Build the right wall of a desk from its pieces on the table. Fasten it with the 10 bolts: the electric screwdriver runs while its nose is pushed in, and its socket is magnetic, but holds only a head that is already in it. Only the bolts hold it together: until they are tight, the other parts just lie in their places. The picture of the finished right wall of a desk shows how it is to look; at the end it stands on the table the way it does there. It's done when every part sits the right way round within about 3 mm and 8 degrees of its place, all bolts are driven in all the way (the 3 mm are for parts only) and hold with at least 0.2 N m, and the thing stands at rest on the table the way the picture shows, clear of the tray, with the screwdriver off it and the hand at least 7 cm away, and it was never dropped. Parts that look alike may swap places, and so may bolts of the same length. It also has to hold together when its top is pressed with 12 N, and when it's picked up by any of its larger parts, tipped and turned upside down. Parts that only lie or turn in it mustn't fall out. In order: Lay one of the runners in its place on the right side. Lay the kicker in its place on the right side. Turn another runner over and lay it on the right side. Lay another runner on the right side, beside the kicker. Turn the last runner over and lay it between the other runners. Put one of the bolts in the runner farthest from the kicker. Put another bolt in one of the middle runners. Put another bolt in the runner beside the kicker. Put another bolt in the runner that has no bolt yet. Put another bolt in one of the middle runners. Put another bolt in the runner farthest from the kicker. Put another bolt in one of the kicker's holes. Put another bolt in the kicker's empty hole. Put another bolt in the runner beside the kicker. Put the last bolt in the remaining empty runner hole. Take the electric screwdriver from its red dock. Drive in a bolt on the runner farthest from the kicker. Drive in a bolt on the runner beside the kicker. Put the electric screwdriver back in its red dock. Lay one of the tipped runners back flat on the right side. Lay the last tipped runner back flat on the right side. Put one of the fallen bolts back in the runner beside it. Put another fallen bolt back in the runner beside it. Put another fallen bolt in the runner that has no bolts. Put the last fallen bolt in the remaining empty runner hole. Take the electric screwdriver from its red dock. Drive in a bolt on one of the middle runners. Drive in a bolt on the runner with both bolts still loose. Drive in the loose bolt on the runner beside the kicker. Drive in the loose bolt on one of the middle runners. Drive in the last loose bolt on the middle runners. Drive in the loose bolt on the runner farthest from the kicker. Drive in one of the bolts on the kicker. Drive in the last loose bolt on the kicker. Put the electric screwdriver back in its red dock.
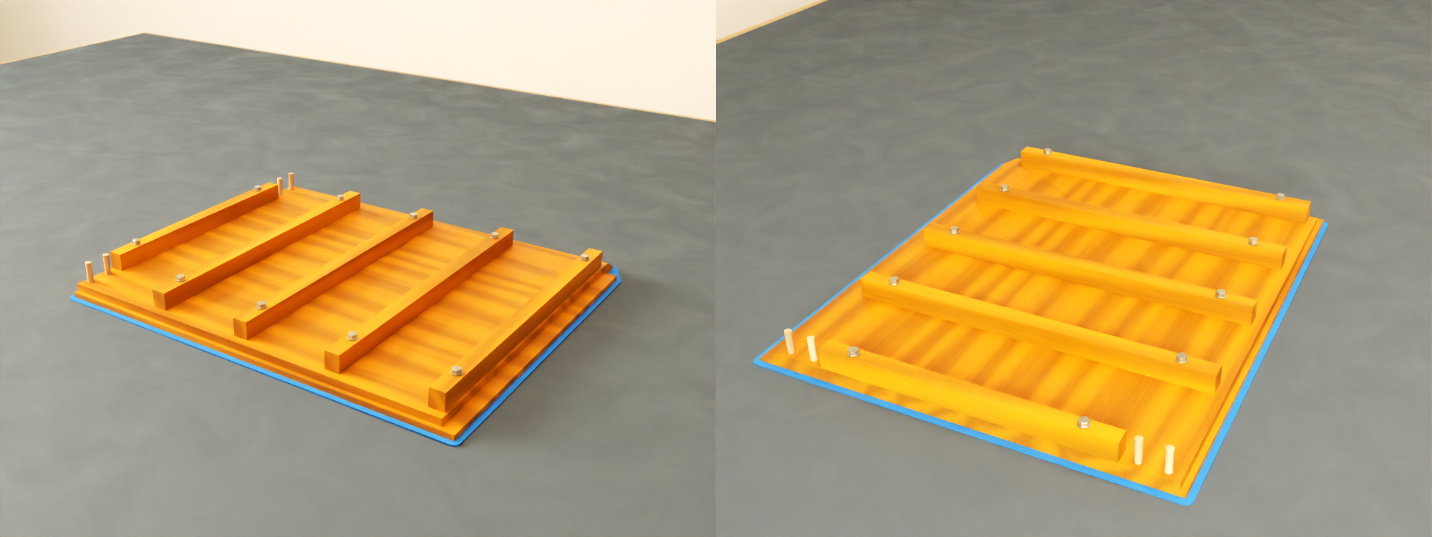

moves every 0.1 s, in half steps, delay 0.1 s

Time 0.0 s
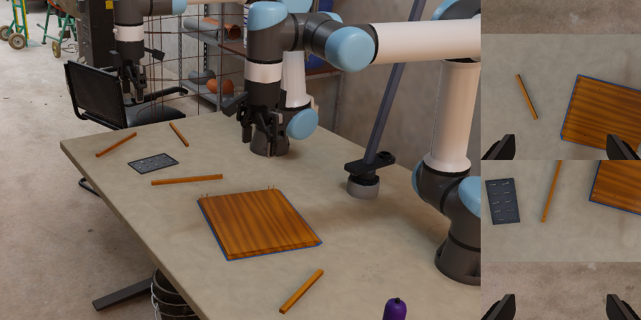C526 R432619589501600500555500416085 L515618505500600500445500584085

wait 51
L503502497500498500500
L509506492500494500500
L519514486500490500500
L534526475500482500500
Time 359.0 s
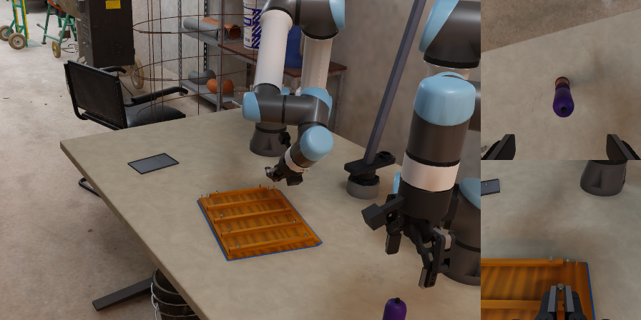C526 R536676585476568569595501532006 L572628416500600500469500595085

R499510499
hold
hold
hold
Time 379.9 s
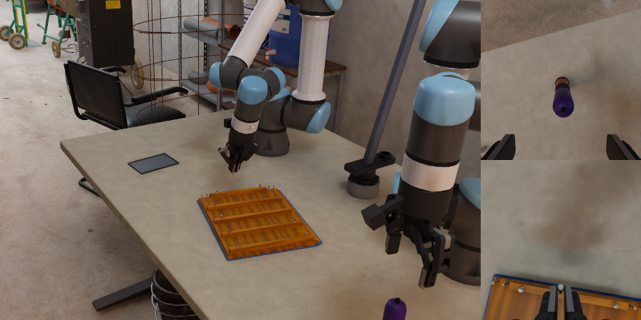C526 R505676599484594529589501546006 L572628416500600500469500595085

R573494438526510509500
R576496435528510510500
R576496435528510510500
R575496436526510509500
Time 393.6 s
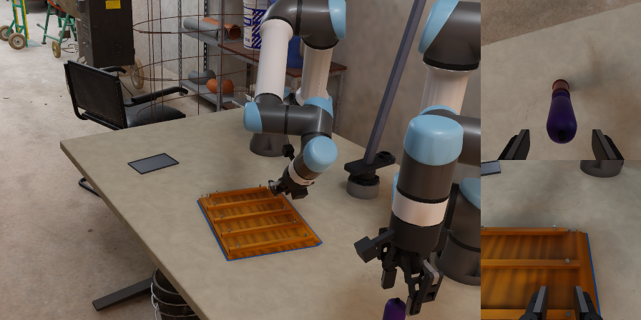C526 R536679573479574564595500531027 L572644416500600501469499595062

R442484576476500492500 L499544501
R441482579476500494508 L499538499
R443482580476500494500 L500526500
R447482579475500493508 L500514500
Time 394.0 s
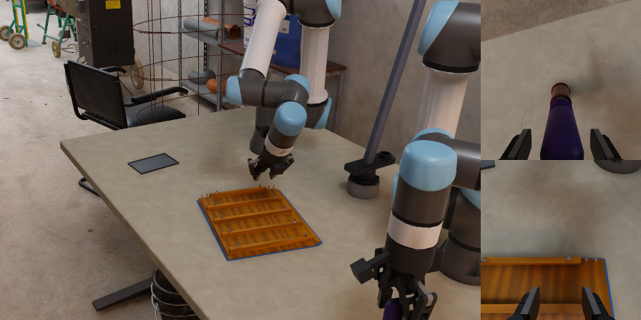C526 R524675590484585550595500531043 L571654416500600501469499595059

R446480580475500493500
R444480579476498494508 L500502500499500499460
R440480577478498493500 L500500500499500499460
R439482579478500493508 L500500500500500500460
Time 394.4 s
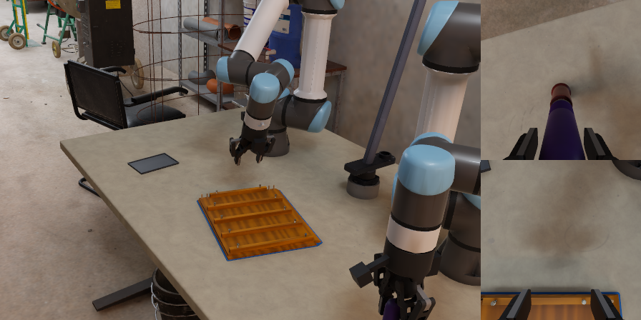C526 R512672608490594533595499531060 L571655416500600500469500595036

R441484579476500494500 L500500500500500500490
R443484580476500494507 L500500500500500500490
R441480579479500494500 L500500500500500500490
R440480577479500494506
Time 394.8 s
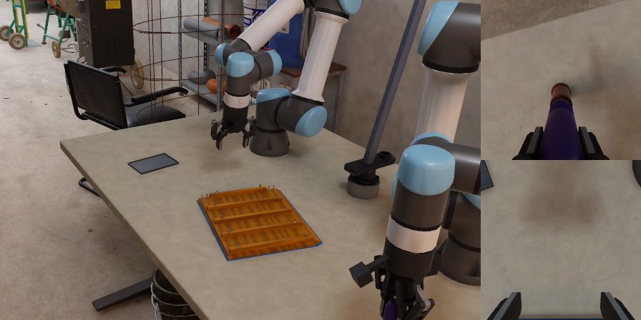C526 R500668625496599515595500531076 L571655416500600500469500595036

R448484571482500495500
R460488557485500495500
R474492540492500497500
R485494522496500498500
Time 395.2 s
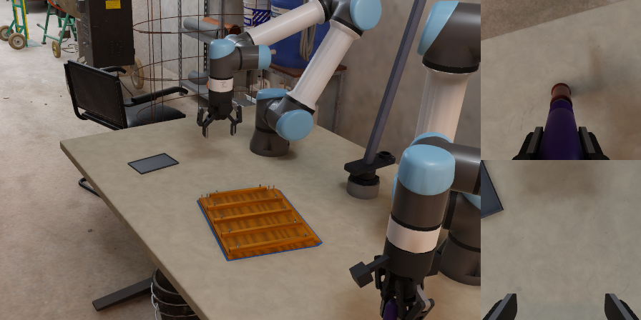C526 R490666639500600501595500531083 L571655416500600500469500595036

R494498508
hold
hold
hold
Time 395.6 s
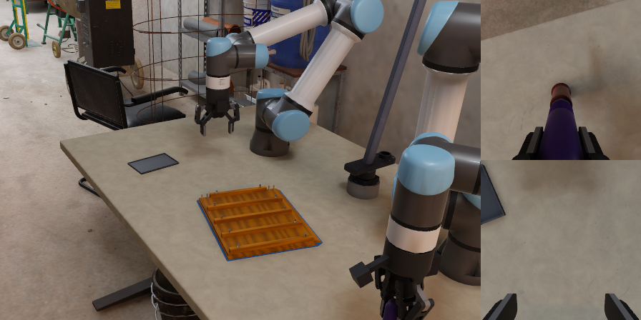C526 R489665640500600500595500531083 L571655416500600500469500595036

hold
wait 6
L500492500
L500482500
L501462499
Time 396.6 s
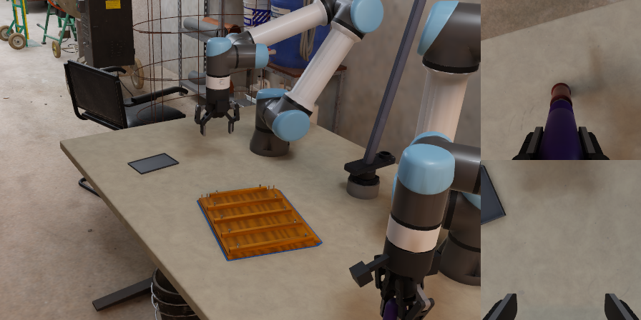C526 R489665640500600500595500531083 L571654416500600500469500595036

L501442499
L499422499
L499416501
L499414501
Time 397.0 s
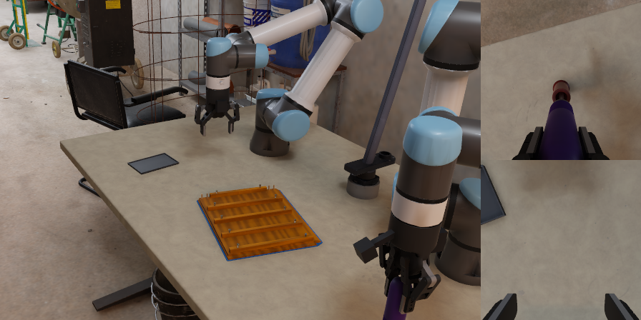C526 R489665640500600500595500531083 L571641416500600500469500595036

L499418501
L496432514
L492446534
L488466556
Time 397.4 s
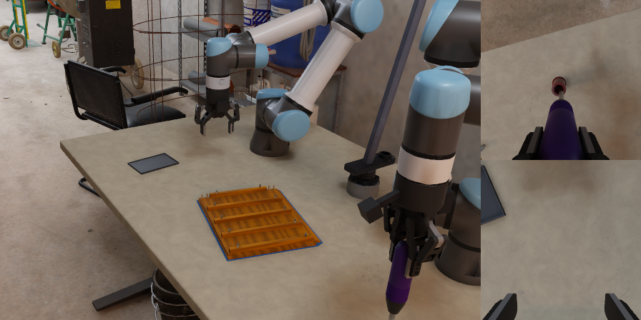C526 R489665640500600500595500531083 L571625419500600500469500595036

L484486576
L482498591
L481502597
L481504599
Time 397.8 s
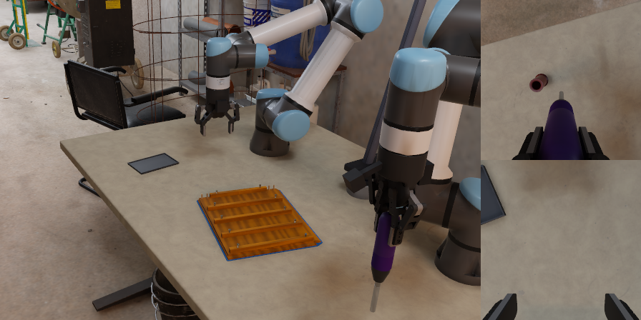C526 R489665640500600500595500531083 L568623436500600500469500595036

L481506602
L481506599
L481506599
L481504599
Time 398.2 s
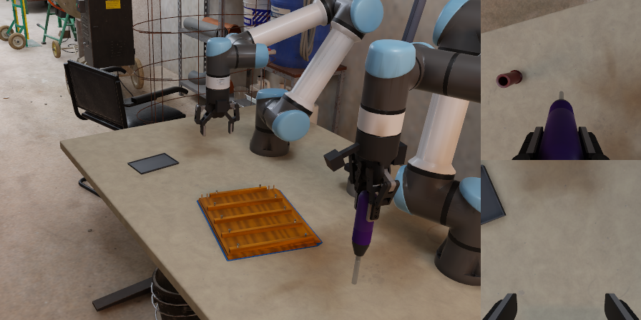C526 R489665640500600500595500531083 L564625458500600500469500595036

L483502598
L480502598
L478506599
L478506599
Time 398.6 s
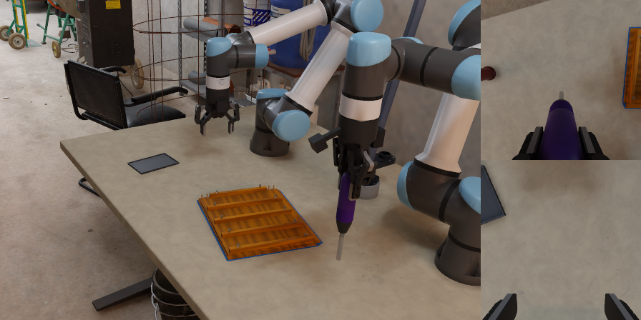C526 R489665640500600500595500531083 L560626480500600500469500595036

L481504599
L481504599
L481506599
L481506599
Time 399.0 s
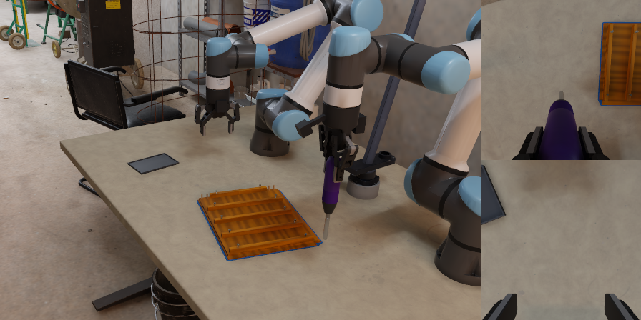C526 R489665640500600500595500531083 L556628502500600500469501595036

L481506599501500501500
L483506595
L483506595
L485514580
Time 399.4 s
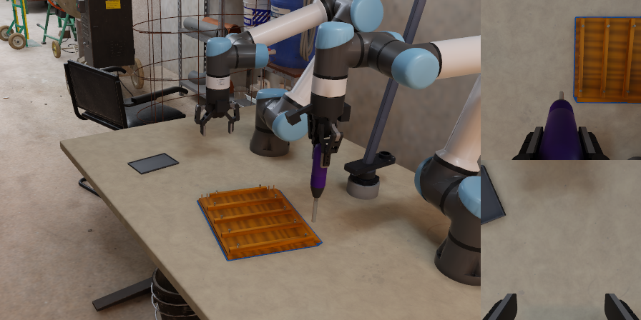C526 R489665640500600500595500531083 L552630524500600499469501595036

L488528562
L492542539
L496548520
L500542506
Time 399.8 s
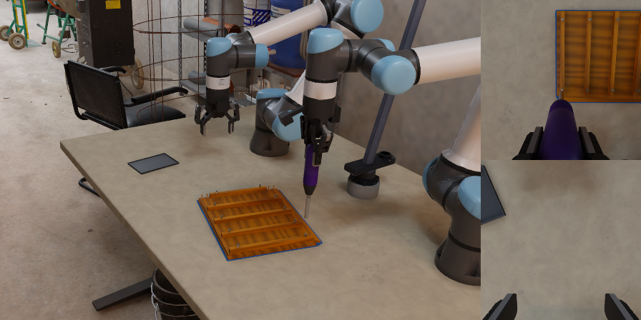C526 R489665640500600500595500531083 L551637536500600500469500595036

L500528500
L499512499
hold
hold
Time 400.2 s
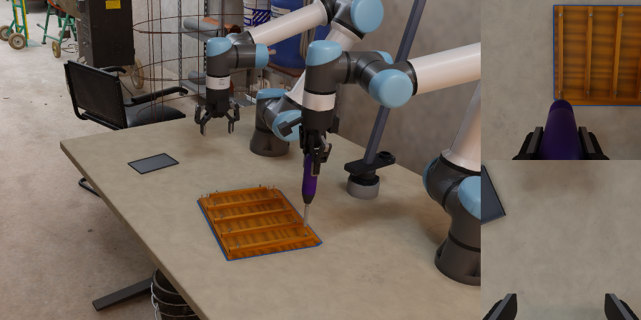C526 R489665640500600500595500531083 L551643536500600500469500595036

hold
hold
L500498500
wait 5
L500500500
L501502501
L503506500
L506512500
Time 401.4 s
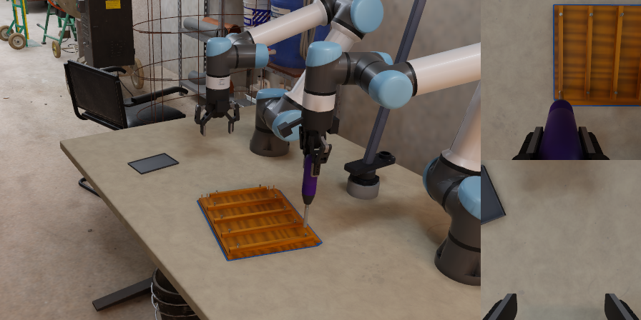C526 R489665640500600500595500531083 L551643536500600500469500595036

L507516499
L507516499
L504510499
L500506500
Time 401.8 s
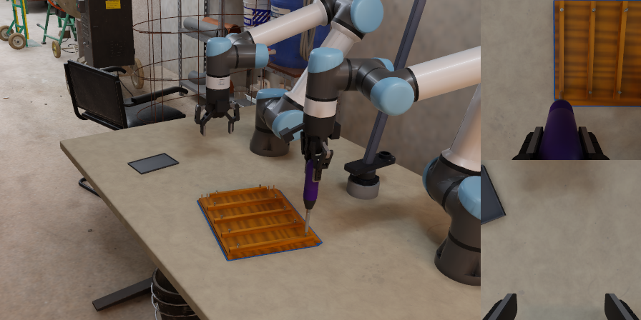C526 R489665640500600500595500531083 L552647536500600500469500595036

hold
L500500500
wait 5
L500500500
L500504500
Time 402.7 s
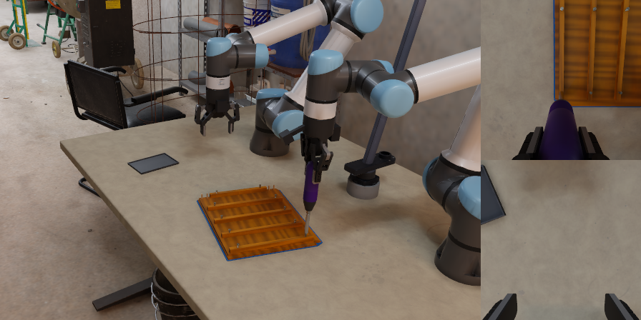C526 R489665640500600500595500531083 L552648536500600500469500595036

L500506500
L500506500
hold
L500506500
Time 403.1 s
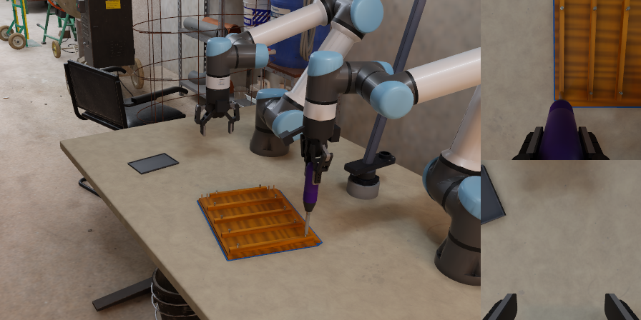C526 R489665640500600500595500531083 L552649536500600500469500595036

hold
L500506500
hold
L500506500
